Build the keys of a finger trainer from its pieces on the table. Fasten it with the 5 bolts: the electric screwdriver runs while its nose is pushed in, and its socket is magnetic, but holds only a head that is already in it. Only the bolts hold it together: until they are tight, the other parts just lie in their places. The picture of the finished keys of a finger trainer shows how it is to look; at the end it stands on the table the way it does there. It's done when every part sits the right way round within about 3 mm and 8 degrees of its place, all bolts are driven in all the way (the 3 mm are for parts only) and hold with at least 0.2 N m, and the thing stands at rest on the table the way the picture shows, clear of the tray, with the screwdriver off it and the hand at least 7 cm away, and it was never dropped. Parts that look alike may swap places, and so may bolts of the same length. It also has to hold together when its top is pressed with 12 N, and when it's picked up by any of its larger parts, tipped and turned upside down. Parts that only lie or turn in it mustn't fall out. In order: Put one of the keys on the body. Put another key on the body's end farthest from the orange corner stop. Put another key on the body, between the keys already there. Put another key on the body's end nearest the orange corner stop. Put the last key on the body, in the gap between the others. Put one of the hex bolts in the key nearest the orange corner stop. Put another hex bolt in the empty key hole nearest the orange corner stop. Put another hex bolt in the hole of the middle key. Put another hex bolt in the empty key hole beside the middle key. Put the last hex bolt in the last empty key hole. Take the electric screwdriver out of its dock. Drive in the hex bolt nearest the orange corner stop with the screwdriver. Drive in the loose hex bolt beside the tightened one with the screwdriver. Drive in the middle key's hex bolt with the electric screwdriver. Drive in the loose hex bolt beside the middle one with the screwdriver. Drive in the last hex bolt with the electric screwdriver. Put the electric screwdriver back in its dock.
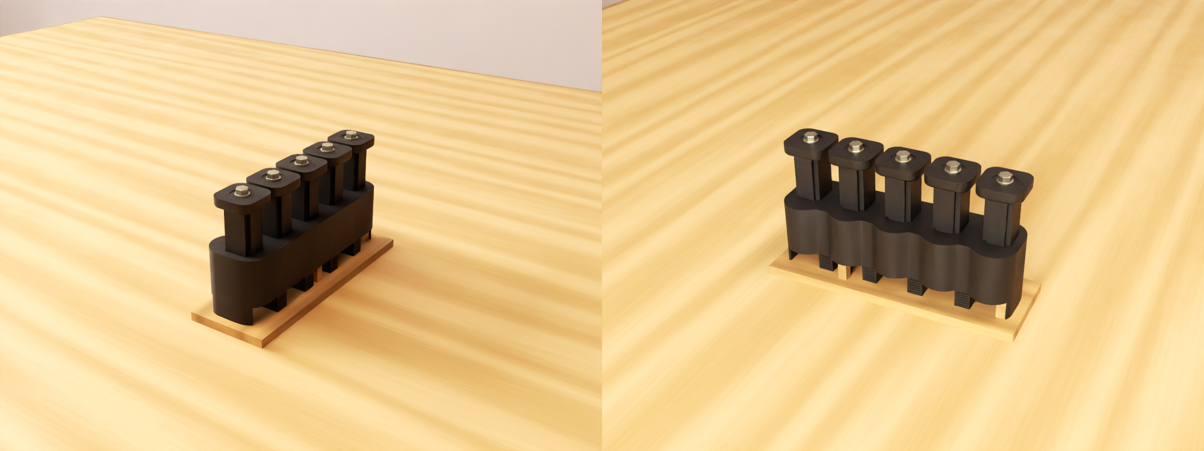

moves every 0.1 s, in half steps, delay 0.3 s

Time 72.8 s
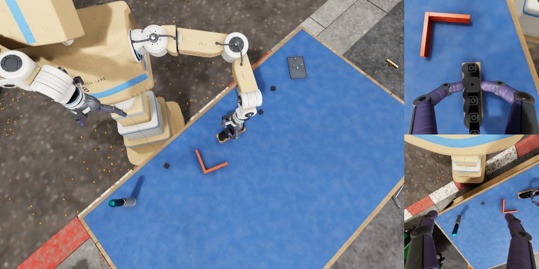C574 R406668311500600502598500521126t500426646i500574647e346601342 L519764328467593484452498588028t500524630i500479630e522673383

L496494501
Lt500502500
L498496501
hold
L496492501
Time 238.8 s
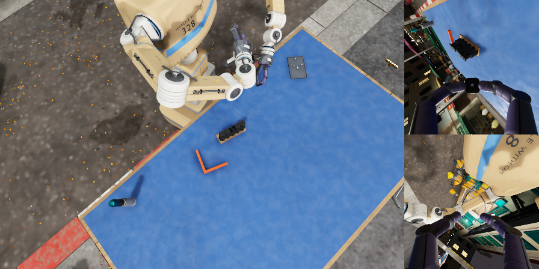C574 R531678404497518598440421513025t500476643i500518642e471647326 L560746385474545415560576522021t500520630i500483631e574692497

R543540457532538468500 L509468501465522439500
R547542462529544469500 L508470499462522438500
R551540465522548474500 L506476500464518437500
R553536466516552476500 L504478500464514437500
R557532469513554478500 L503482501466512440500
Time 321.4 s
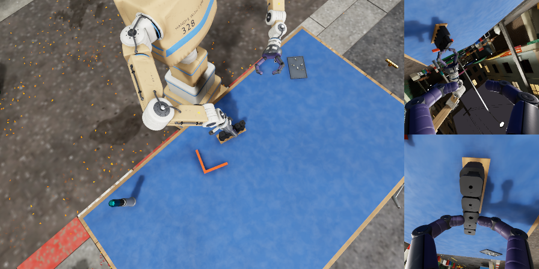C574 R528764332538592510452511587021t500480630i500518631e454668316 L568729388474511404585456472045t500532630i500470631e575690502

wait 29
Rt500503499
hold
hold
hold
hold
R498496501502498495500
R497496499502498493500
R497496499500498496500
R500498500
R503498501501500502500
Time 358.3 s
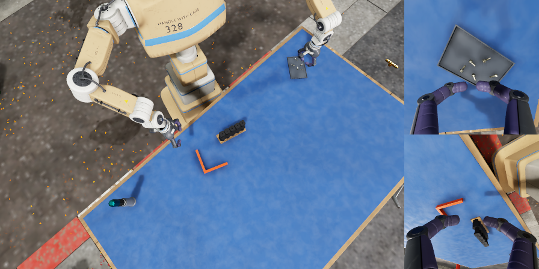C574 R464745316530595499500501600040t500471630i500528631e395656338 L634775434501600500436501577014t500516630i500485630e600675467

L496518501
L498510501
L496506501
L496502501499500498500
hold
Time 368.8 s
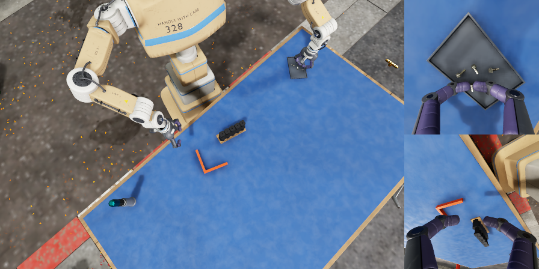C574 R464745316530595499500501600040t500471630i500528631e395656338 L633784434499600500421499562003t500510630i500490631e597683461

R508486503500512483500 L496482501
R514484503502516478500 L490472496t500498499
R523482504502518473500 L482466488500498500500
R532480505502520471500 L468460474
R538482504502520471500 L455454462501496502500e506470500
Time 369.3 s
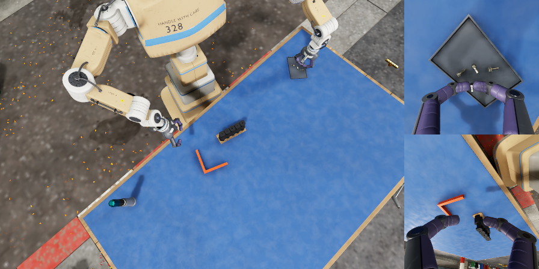C574 R465743316537593496506502600040t500471630i500528631e390657339 L633782434499600499421499562003t500510630i500490631e598681462

R545484504503520469500 L441454450
R547486505505518468500 L430456444500496500500
R549486504505518468500 L426460437500496500500
R553488505505516468500 L427466434
R553492505506516467500e513534499 L427470434501498502500
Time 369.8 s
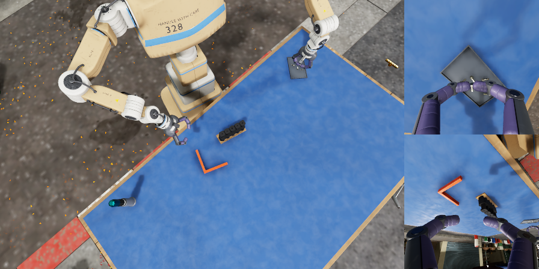C574 R476738317558581490523496597040t500471630i500528631e383663340 L624772426499600500420499560003t500510630i500491631e600675465

R553496505506516467500 L427472436
R548500507506514467500 L426474437500498500500
R543504506506512467500 L424474438500496500500e477492438
R537510507508512467500 L421474437499496503500e475482432
R532516505509512468500 L423476436
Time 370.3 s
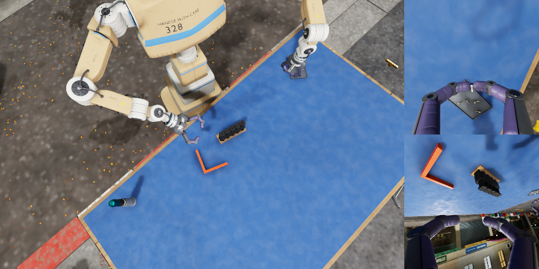C574 R489736317575564484534483592040t500471630i500528631e385672341 L607764409499600499419500558003t500510630i500491631e598673456

R524524506508510471500 L422478434496498501500
R517524506505508474500 L425478435494498502500
R511526506503506481500 L422480434493498503500e460494438
R507522502502504488500 L424480433492498501500
R503516501 L426482433490498502500
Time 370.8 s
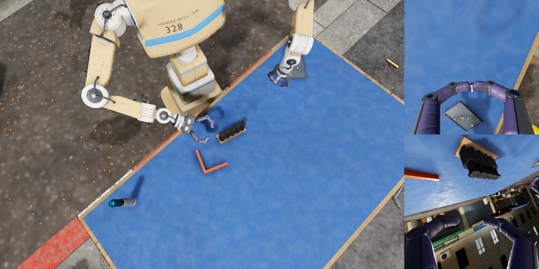C574 R501739318589540478537464585040t500471630i500528631e388686343 L584757390499600498417500556003t500510630i500491631e592670440

R501510502 L427486434487498505500
L425486435483498505500
L426488437476498505500
L424490440469500508500e484540493
L425492442463500510500e491560506
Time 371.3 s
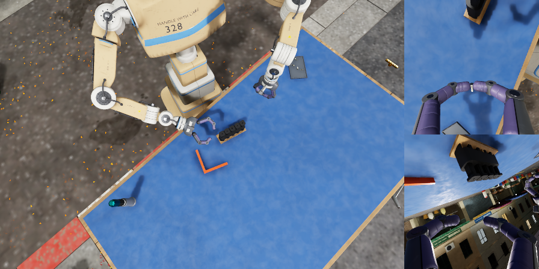C574 R503745318592532476536459584040t500471630i500528631e391694346 L564753371496599490416502554003t500510630i500491631e581670426

L425492442459500510500e494566513
L427492441457500511500e490572519
L432494443455500511500e485584527
L438498447455498511500
L441502450455498511500
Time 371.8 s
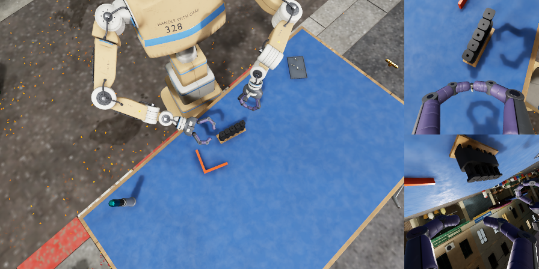C574 R503745318592532476536459584040t500471630i500528631e391694346 L543751352489592462415511552003t500510630i500491631e577680424

L444502451453500512500
L451502457452500510500
L455504462452500510500
L461510466452500510500
L467514472452498510500
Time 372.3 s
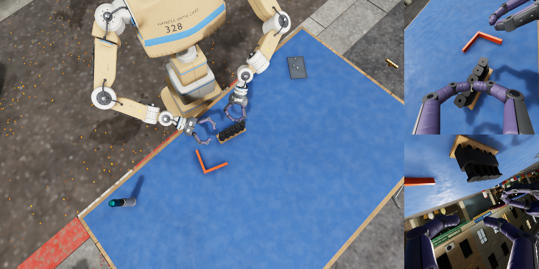C574 R503745318592532476536459584040t500471630i500528631e391694346 L527750338482572433413520545003t500510630i500491630e572698431

L474518478454498510500e447548508
L479520485458500508500
L486520491468500506500
L492520497478500504500
L496516501487500501500t500498499
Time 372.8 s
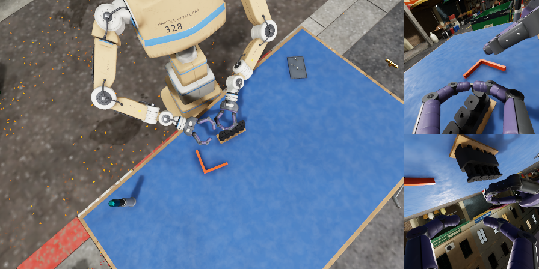C574 R503745318592532476536459584040t500471630i500528631e391694346 L514753326476534409410527534003t500510630i500491630e562712435

L499510503
R501498504 L501504504
hold
hold
hold
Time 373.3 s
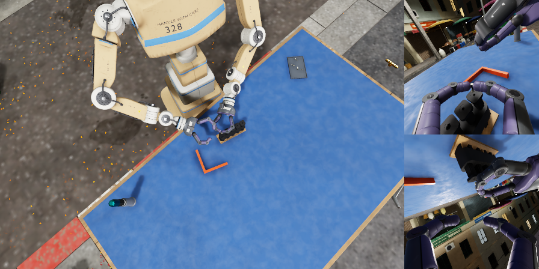C574 R503745318592532476536459584040t500471630i500528631e391694346 L512758324475517405409530529002t500510630i500491630e551718435

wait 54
L500498504500498500500
L498500507499496503500
L498502507
L500502504
L501500502
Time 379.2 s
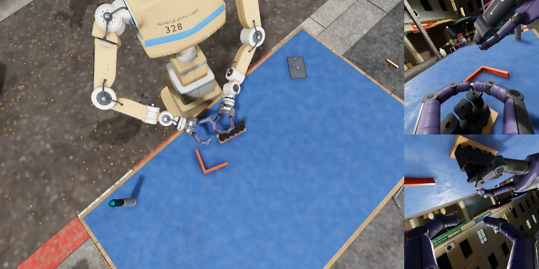C574 R503745318592532476536459584040t500471630i500528631e391694346 L512758324476517404409530528002t500510630i500491630e551718435

L501500502
hold
L501498502
hold
L499498503
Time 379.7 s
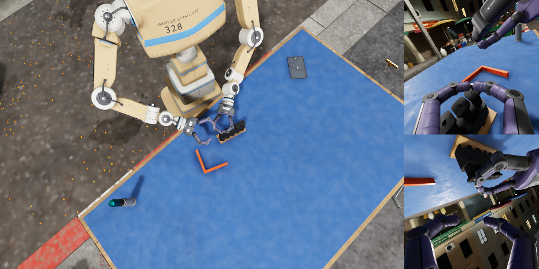C574 R503745318592532476536459584040t500471630i500528631e391694346 L512759325476517404408529528002t500510630i500491630e549719436

L501498504501500504500
L503498503503500512500
L501496504500500500500
hold
hold
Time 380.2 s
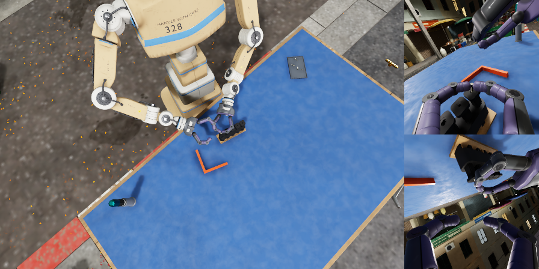C574 R503745318592532476536459584040t500471630i500528631e391694346 L512759324476517404408527528002t500510630i500491630e549719436

hold
hold
hold
hold
hold
hold
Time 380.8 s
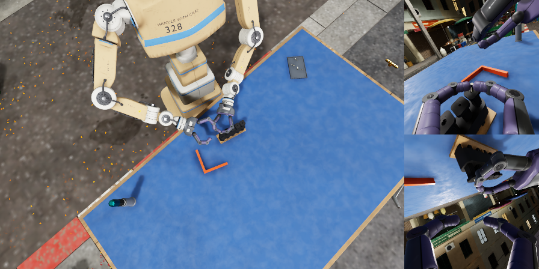C574 R503745318592532476536459584040t500471630i500528631e391694346 L512759325476517404408528528002t500510630i500491630e549719436

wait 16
Lt500497498
hold
hold
Lt500498499
hold
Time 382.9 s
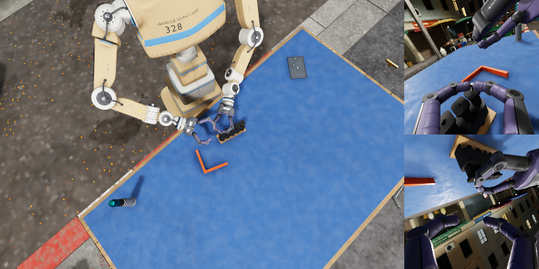C574 R503745318592532476536459584040t500471630i500528631e391694346 L512759325476517404408528528002t500510630i500491630e549719436

hold
hold
hold
hold
hold
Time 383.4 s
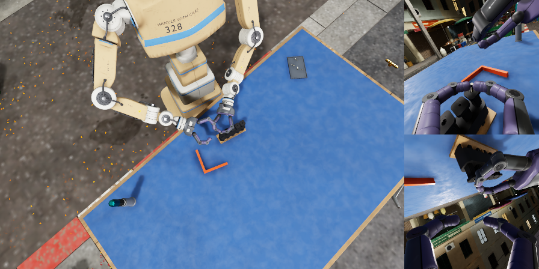C574 R503745318592532476536459584040t500471630i500528631e391694346 L512759325476517404408528528002t500510630i500491630e549719436

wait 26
L499494503
L501492504
L503494503499496498500
L503496503497494497500
hold
L499500503499498498500
hold
L501500502
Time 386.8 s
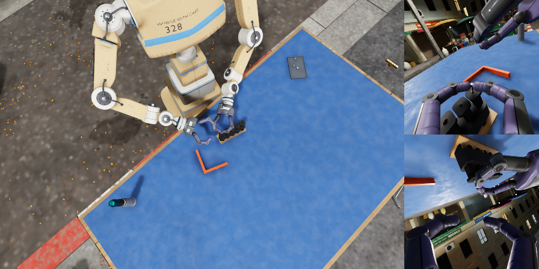C574 R503745318592532476536459584040t500471630i500528631e391694346 L512759325479516404408529525002t500510630i500491630e548720436

hold
L499498503
hold
L501498504501500504500
L503498503502500510500
